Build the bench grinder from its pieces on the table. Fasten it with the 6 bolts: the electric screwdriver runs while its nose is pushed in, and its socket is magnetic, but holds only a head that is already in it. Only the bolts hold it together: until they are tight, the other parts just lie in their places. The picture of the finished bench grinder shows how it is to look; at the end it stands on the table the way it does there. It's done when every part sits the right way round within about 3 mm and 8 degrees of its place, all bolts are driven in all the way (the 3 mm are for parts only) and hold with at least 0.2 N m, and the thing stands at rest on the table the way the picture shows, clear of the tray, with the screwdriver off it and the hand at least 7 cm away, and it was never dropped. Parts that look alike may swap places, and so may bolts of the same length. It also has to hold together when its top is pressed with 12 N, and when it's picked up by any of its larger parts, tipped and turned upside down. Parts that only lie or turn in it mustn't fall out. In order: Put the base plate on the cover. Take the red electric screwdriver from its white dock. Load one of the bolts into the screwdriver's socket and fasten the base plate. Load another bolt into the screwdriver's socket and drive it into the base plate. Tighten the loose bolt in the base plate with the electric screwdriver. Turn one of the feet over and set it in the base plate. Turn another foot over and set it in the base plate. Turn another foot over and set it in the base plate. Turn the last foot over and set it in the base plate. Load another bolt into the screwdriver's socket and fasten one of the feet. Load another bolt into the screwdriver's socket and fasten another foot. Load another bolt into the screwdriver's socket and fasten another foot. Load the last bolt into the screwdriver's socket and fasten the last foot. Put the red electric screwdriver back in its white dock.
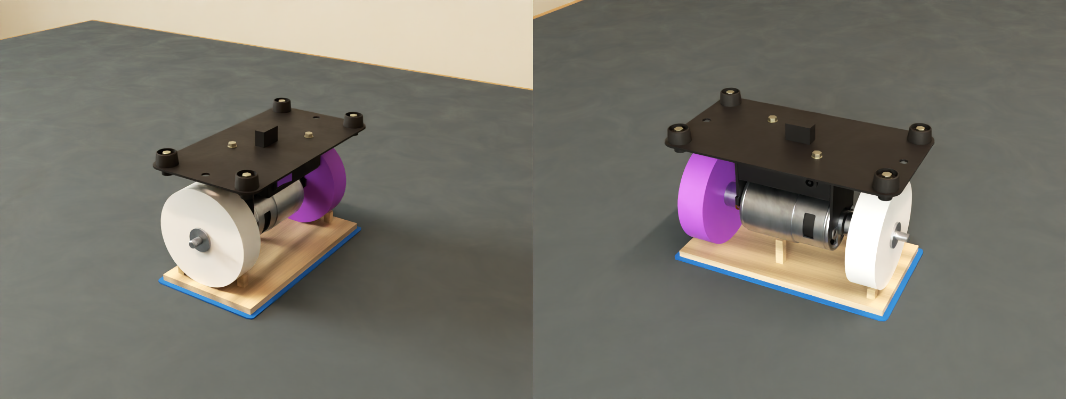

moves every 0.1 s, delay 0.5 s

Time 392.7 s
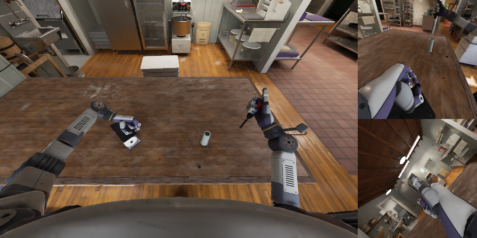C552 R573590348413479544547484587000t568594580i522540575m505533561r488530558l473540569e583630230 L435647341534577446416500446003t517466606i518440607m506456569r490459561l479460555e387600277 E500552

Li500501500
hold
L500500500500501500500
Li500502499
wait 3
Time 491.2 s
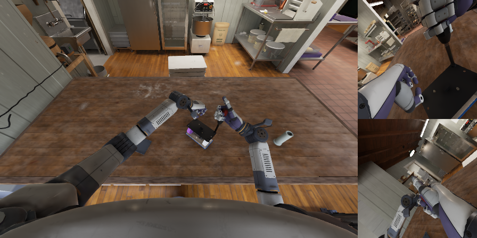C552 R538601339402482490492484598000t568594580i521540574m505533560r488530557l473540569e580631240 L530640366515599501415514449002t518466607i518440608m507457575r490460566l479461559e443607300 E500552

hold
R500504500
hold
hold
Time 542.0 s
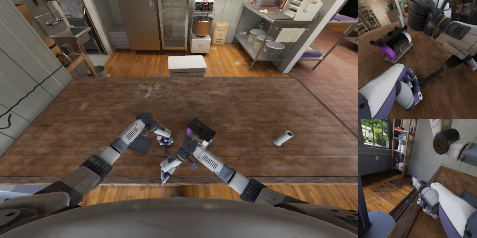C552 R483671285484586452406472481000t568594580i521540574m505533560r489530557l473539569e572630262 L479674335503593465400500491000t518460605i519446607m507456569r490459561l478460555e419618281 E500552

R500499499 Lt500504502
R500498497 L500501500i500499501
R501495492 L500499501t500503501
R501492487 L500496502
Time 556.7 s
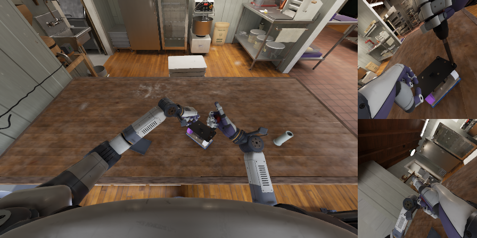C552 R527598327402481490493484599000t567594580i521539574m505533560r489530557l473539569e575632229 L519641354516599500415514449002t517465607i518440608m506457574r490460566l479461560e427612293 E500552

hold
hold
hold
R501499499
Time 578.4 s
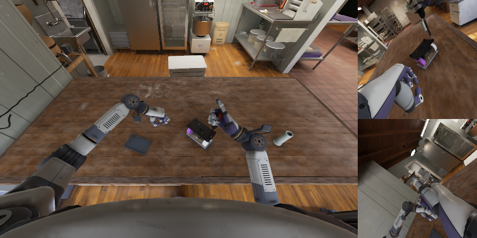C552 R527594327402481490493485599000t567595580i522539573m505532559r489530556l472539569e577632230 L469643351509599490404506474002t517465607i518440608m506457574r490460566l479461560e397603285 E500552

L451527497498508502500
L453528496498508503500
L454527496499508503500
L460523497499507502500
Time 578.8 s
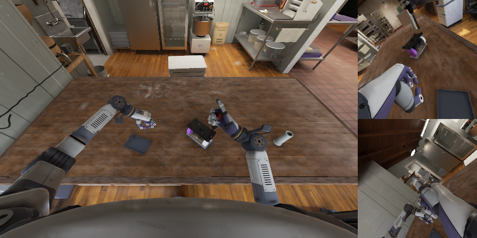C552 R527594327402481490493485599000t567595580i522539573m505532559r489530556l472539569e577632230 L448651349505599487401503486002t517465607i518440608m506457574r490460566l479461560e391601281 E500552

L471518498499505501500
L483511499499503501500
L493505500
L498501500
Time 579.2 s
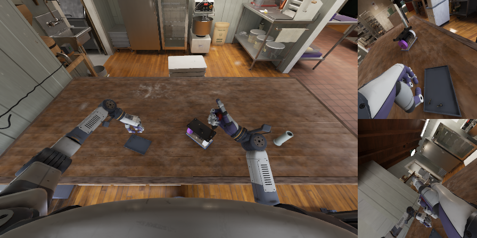C552 R527594327402481490493485599000t567595580i522539573m505532559r489530556l472539569e577632230 L430661348501599484400500497002t517465607i518440608m506457574r490460566l479461560e390600281 E500552

hold
hold
hold
hold
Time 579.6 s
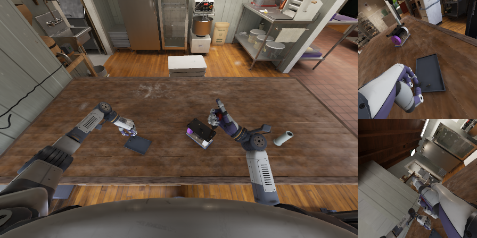C552 R527594327402481490493485599000t567595580i522539573m505532559r489530556l472539569e577632230 L421666347499598482400499502002t517465607i518440608m506457574r490460566l479461560e391600282 E500552

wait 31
L500501499
L500502497
L500503495
L500504494
L501505494
L501505495
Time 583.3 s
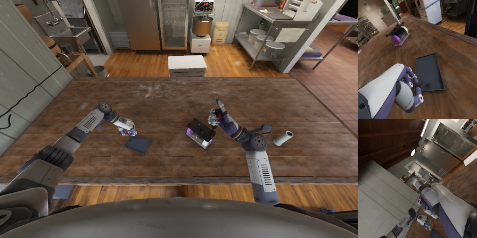C552 R527594327402481490493484599000t567595580i522539573m505532559r489530556l472539569e577632230 L421666347499598483400499502002t517465607i518440608m506457574r490460566l479461560e391600282 E500552

L500504495
L499504495
L499504494
L500504495
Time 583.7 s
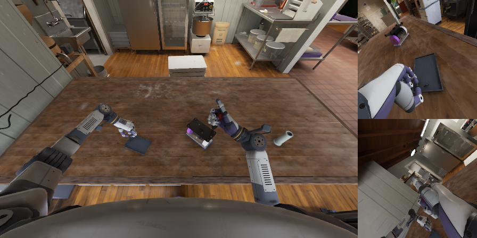C552 R527594327402481490493484599000t567595580i522539573m505532559r489530556l472539569e577632230 L421668345499598482400499502002t517465607i518440608m506457574r490460566l479461560e391601281 E500552

L500503495
L500503495
L500504495
L500505496
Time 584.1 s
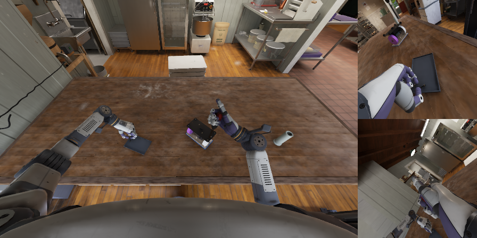C552 R527594327402481490493484599000t567595580i522539573m505532559r489530556l472539569e577632230 L421669343499598483400499502002t517465607i518440608m506457574r490460566l479461560e390601279 E500552

L500505497
L500504499
L500503500
L500502500
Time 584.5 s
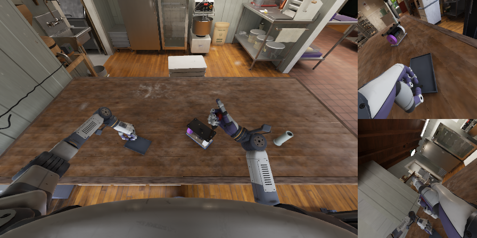C552 R527594327402481490493484599000t567595580i522539573m505532559r489530556l472539569e577632230 L421671342499598483400499502002t517465607i518440608m506457574r490460566l479461560e389602278 E500552

L500502500
hold
L500500500
hold
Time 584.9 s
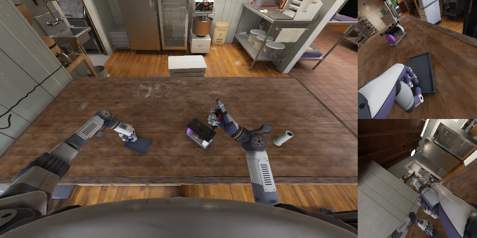C552 R527594327402481490493484599000t567595580i522539573m505532559r489530556l472539569e577632230 L421672341499598482400499502002t517465607i518440608m506457574r490460566l479461560e389602277 E500552

hold
hold
Lt500501500
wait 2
L501500500
L503500500
L505500500
L506500500
L505500500
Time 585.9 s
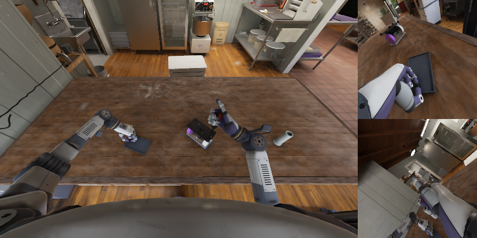C552 R527594327402481490493484599000t567595580i522539573m505532559r489530556l472539569e577632230 L421673341499598483400499502002t517466606i518440608m506457574r490460566l479461560e390602277 E500552

L505499499
L504496499
L502491499
L501488504
L500487511
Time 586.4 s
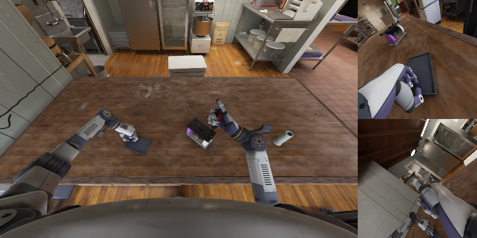C552 R527594327402481490493484599000t567595580i522539573m505532559r489530556l472539569e577632230 L423673341499598483400499502003t517466606i518440608m506457574r490460566l479461560e390603277 E500552

L501487518
L501489520
L501492516
hold
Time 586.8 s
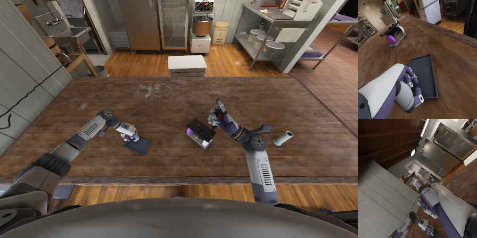C552 R527594327402481490493484599000t567595580i522539573m505532559r489530556l472539569e577632230 L424671341499598483400499502003t517466606i518440608m506457574r490460566l479461560e389602277 E500552

hold
hold
hold
hold
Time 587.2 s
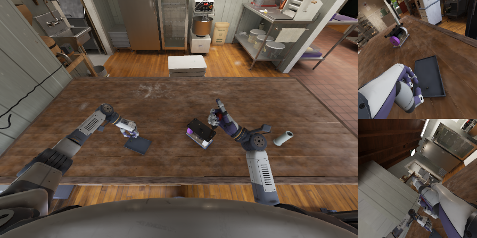C552 R527594327402481490493485599000t567595580i522539573m505532559r489530556l472539569e577632230 L425666346499598483400499501003t517466606i518440608m506457574r490460566l479461560e391601281 E500552

hold
hold
hold
hold
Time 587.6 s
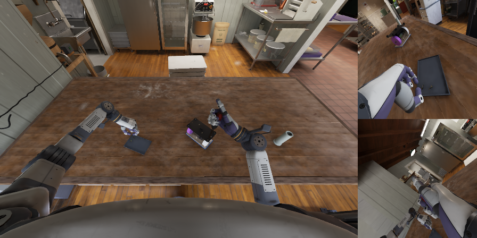C552 R527594327402481490493484599000t567595580i522539573m505532559r489530556l472539569e577632230 L425665348499598483400499502003t517466606i518440608m506457574r490460566l479461560e393600283 E500552

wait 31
L499500500500499500500
L498500500498495500500
L496500499496490500500
L494501499493483499500
L492501499491478499500
L491503499489474498500
L491503499490476497500
L493504499492481497500
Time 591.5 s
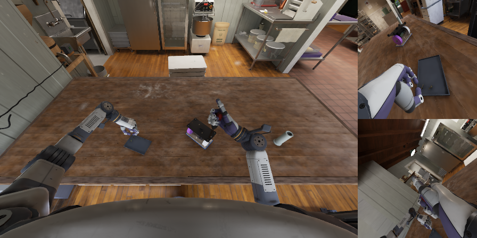C552 R527594327402481490493485599000t567595580i522539573m505532559r489530556l472539569e577632230 L424665348500598480400499495003t517466606i518440608m506457574r490460566l479461560e392601283 E500552

L496502499495488498500
L498501499
hold
hold
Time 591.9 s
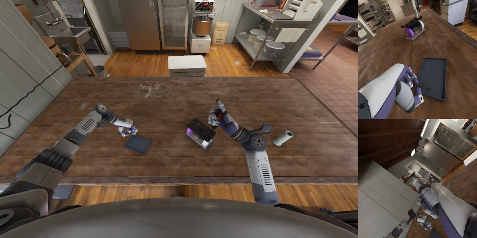C552 R527594327402481490493484599000t567595580i522539573m505532559r489530556l472539569e577632230 L421666347510595469406499466003t517466606i518440608m506457574r490460566l479461560e390602279 E500552

hold
hold
hold
hold
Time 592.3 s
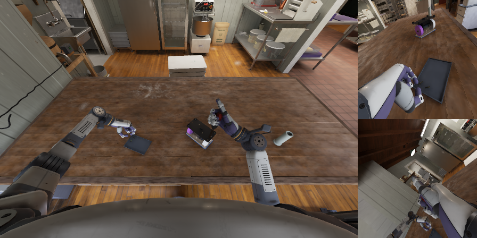C552 R527594327402481490493484599000t567595580i522539573m505532559r489530556l472539569e577632230 L420667347515593467410499456003t517466606i518440608m506457574r490460566l479461560e390602278 E500552

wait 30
L501501499500499500500
L502502498
L502503496500498500500
L501503496500498500500
L501504495500498500500
L502504496500498500500
L503504496
L502504496500498500500
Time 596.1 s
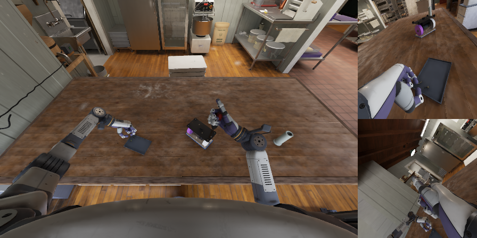C552 R527594327402481490493485599000t567595580i522539573m505532559r489530556l472539569e577632230 L421667346516593467411499455003t517466606i518440608m506457574r490460566l479461560e389603277 E500552

L502504495500498500500
L501504495
L502503495500498500500
L502504495500498500500
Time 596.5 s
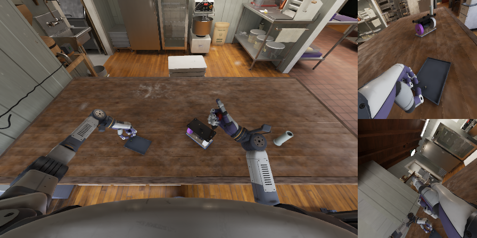C552 R527594327402481490493484599000t567595580i522539573m505532559r489530556l472539569e577632230 L422669345516593467412499453003t517466606i518440608m506457574r490460566l479461560e389603275 E500552

L502505496
L501505498500499500500
L501505499
L501505499
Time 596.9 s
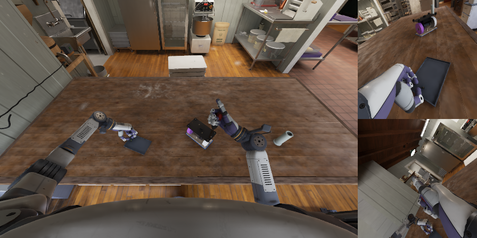C552 R527594327402481490493484599000t567595580i522539573m505532559r489530556l472539569e577632230 L422670343517593468413499450003t517466606i518440608m506457574r490460566l479461560e388604272 E500552

L501504499
L500504500
L500503500
L500500500
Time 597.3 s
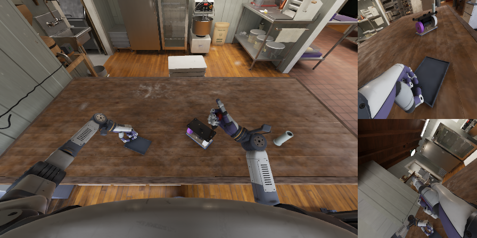C552 R527594327402481490493484599000t567595580i522539573m505532559r489530556l472539569e577632230 L423672342518593468414499449003t517466606i518440608m506457574r490460566l479461560e388605271 E500552

Lt500499500
hold
hold
hold
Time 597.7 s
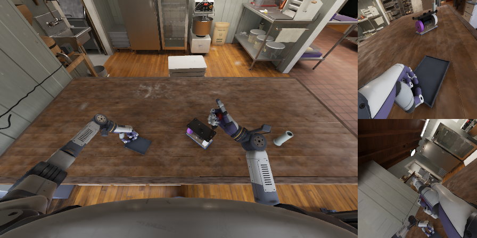C552 R527594327402481490493484599000t567595580i522539573m505532559r489530556l472539569e577632230 L423673342518593468414499449003t518466606i519440608m506457574r490460566l479461560e388606271 E500552

hold
Li499500500
L500501500i500502499l500500499
L500503500t500497498i500504498m500500498r500500498l500500498
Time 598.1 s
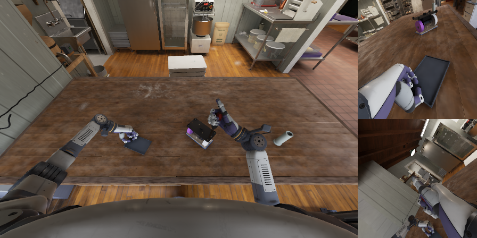C552 R527594327402481490493485599000t567595580i522539573m505532559r489530556l472539569e577632230 L423673342518593468414499449002t518465606i518440608m506457574r490460566l479461560e388605271 E500552

L500504500i501504498m500500497r500500497l500500497
L500505500t500496498i501504498m500500497l501500497
Lm500500497r500500497
Li500502500m500500497r500500497l501499497
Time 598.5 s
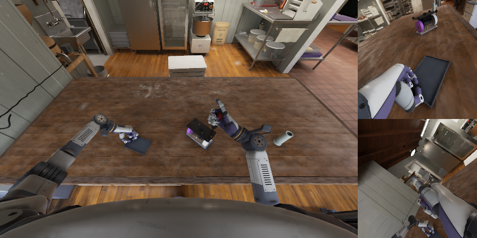C552 R527594327402481490493484599000t567595580i522539573m505532559r489530556l472539569e577632230 L423673342518593468414499449002t518465606i518440608m506457574r490460566l479461560e388606271 E500552

L500504500t499498500m500500497
Lm500500497r500500497l500500498
L500505499m500500497l500500498
Lt499500501i500499502m500500497r500499498
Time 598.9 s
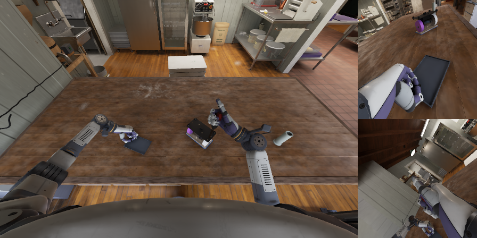C552 R527594327402481490493484599000t567595580i522539573m505532559r489530556l472539569e577632230 L423674342517593468414498449000t519462604i519445605m506457571r490460563l479461557e389606272 E500552

Li500498502m500499499l500499499
L500504499t499501502m500499501r500499500l500499501
Li499497502m500500503r500500502l500500502
L500505499m500500504r500500503l500500503
